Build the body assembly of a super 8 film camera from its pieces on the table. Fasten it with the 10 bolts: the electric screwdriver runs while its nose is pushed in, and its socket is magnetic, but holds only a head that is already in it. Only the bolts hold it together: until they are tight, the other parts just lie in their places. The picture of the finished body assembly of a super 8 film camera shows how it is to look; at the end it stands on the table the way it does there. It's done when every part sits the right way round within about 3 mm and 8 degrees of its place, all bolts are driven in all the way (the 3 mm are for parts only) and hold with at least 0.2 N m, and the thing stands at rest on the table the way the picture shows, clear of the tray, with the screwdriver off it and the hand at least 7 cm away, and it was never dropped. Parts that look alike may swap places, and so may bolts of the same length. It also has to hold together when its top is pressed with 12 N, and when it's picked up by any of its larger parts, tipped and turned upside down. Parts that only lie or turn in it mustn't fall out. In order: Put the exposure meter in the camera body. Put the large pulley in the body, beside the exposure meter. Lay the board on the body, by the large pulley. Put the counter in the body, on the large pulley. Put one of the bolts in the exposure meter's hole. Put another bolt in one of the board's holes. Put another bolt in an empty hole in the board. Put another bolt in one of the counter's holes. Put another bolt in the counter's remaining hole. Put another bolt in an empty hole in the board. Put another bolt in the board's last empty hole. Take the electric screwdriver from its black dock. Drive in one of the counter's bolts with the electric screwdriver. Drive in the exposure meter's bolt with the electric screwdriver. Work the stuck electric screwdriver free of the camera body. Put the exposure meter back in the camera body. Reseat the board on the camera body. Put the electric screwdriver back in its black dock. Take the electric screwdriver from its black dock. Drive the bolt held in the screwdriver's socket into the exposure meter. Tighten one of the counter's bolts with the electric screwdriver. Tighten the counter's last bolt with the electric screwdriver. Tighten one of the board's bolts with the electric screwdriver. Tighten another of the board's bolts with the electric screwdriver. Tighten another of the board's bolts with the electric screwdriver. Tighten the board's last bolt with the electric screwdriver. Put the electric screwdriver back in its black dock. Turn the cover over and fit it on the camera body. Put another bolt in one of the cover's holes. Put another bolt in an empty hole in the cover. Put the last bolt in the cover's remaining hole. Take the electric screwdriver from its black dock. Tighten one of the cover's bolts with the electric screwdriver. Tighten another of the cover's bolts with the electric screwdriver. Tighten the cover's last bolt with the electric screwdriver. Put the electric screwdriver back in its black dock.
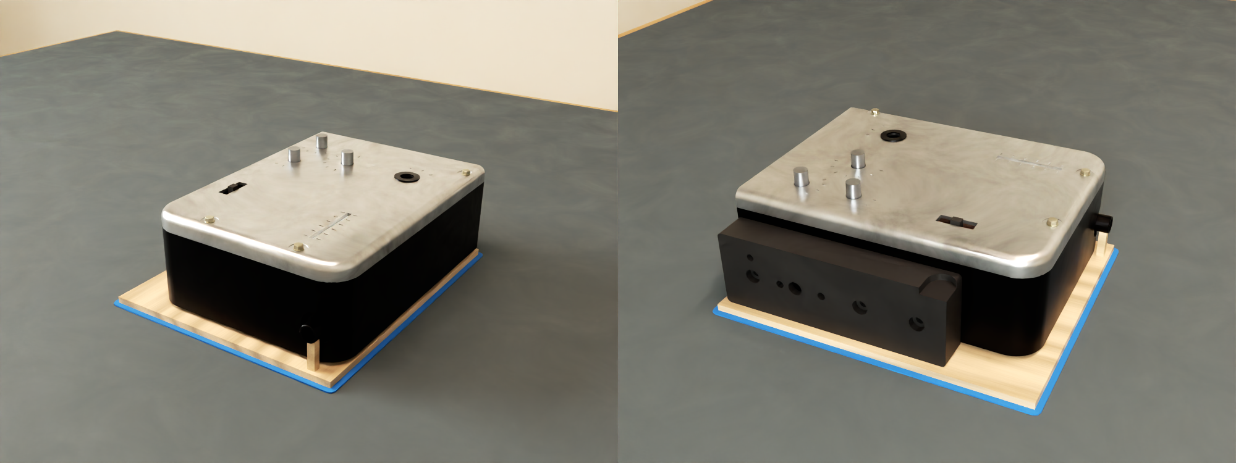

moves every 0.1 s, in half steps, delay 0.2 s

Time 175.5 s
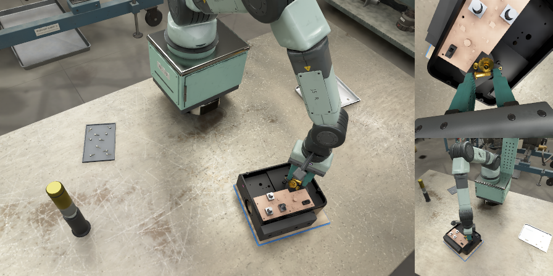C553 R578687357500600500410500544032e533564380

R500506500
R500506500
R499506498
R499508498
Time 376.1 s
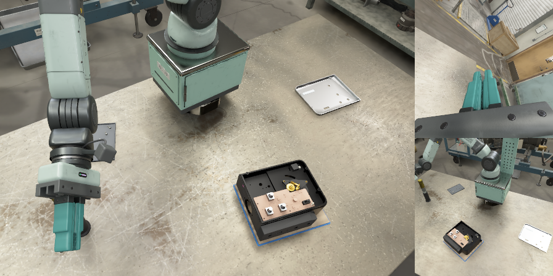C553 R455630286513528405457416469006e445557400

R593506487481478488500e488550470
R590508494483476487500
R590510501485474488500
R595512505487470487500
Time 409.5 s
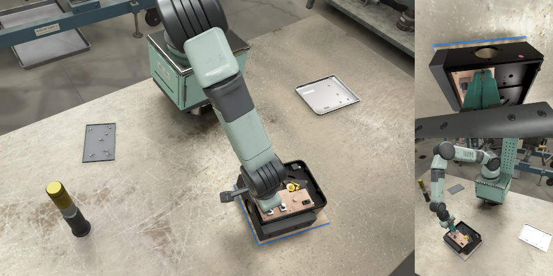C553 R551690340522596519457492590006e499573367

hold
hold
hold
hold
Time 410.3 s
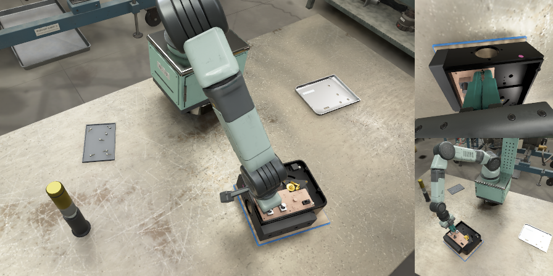C553 R551690340522596519457492590006e499573367

hold
hold
hold
hold
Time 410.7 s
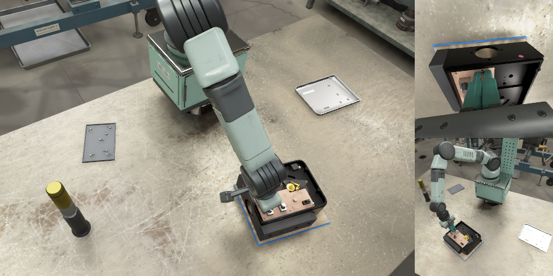C553 R551690340522596519457492590006e499573367

hold
hold
hold
hold
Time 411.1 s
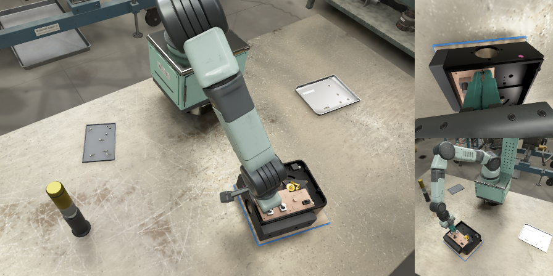C553 R551690340522596519457492590006e499573367

hold
hold
hold
hold
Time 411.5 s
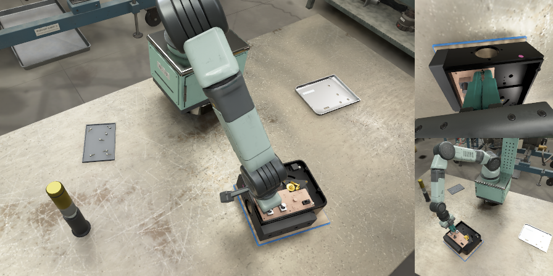C553 R551690340522596519457492590006e499573367

hold
hold
hold
hold
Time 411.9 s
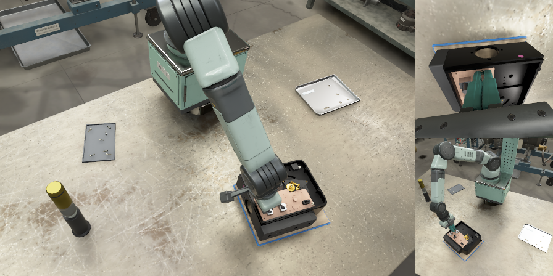C553 R551690340522596519457492590006e499573367

hold
hold
hold
hold
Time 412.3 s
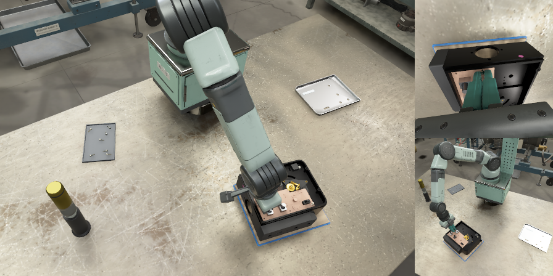C553 R551690340522596519457492590006e499573367

hold
hold
hold
hold
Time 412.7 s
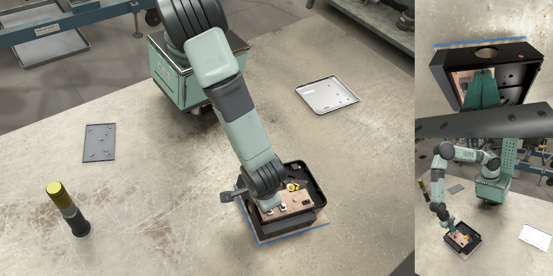C553 R551690340522596519457492590006e499573367

hold
hold
hold
hold
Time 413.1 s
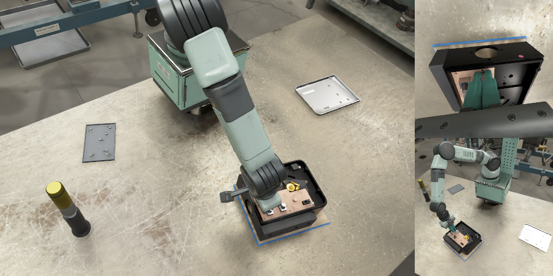C553 R551690340522596519457492590006e499573367

hold
hold
hold
hold
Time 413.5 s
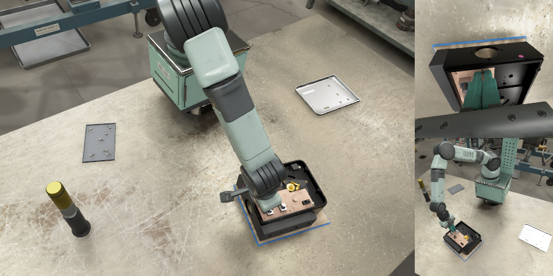C553 R551690340522596519457492590006e499573367

hold
hold
hold
hold
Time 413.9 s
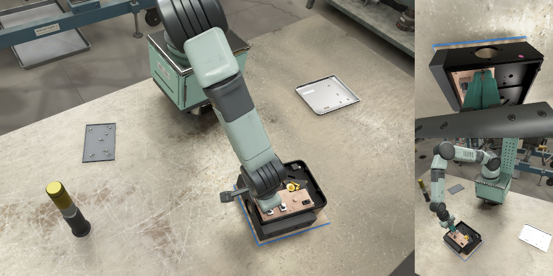C553 R551690340522596519457492590006e499573367

hold
hold
hold
hold
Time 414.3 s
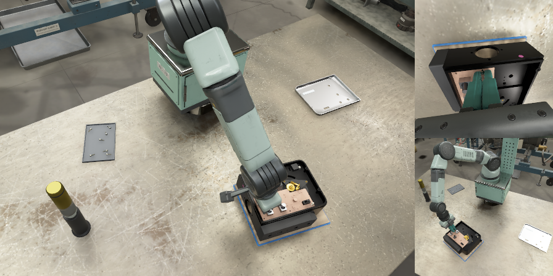C553 R551690340522596519457492590006e499573367

hold
hold
hold
R500500500496500500500
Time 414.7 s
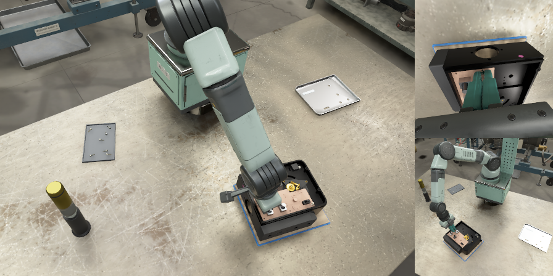C553 R551690340522596519457492590006e499573367

R500500500488500500500
R500500500481500500500
R499500503478500499500
R499498503478500499500
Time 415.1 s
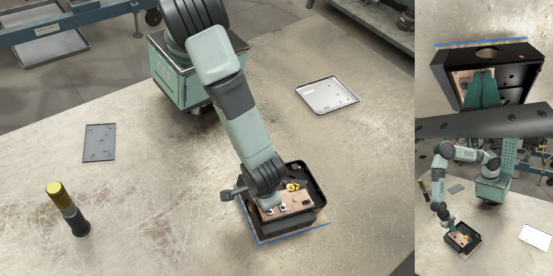C553 R551690340522597513457498590006e500570368

R501498502478500499500
R500498500483500499500
R500496500
R500496500
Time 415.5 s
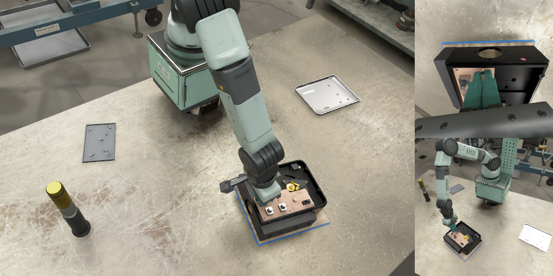C553 R551690340523597499457511590006e504565371

R500492500
R500490500
R500490500
R500486500
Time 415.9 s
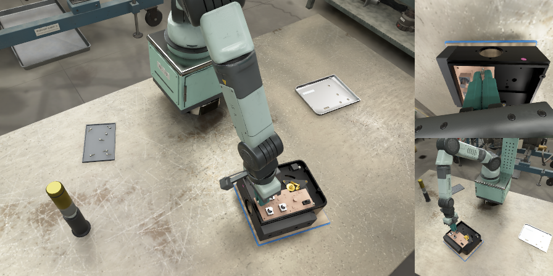C553 R551688340523597496457514589006e504563373

R500476500500502500500
R503468498501508502500
R511462495504520502500
R518454491506536501500
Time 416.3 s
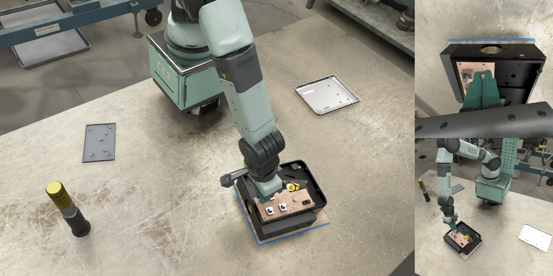C553 R551685340523597496458514589006e504561374

R527446486508554502500
R531448485509566504500
R535460485508572502500
R537476484507576500500
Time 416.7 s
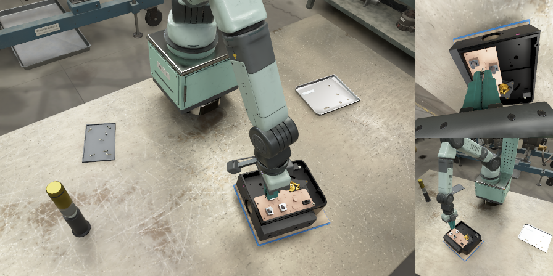C553 R556674338520598494488509599006e512552382

R534496483507576500500
R535516485504576500500
R537534484503574498500
R537546487502570496500
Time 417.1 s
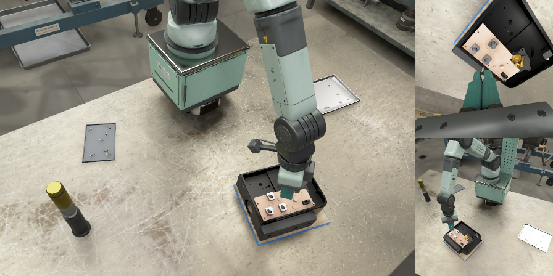C553 R563670335515598490537504593006e522551385

R529550489501558497500
R522544493501540497500
R511536495501524497500
R503528498500510500500
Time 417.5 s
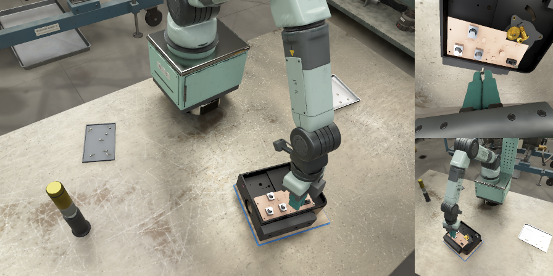C553 R570678332511598485577501564006e537558386

R502524499
R500520500500500500500
R498514501
R500506500
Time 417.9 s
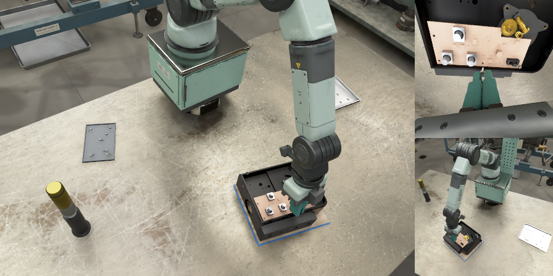C553 R571685331510598484584500555006e541563385

hold
hold
hold
hold
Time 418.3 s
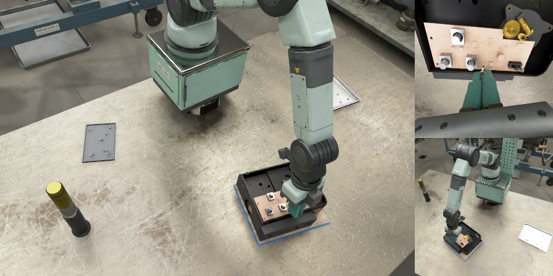C553 R571687331510598484584500555006e541565384

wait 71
R500500500500502500500
R500502500499502498500
R500504500498502497500
R500506500
hold
R500504500
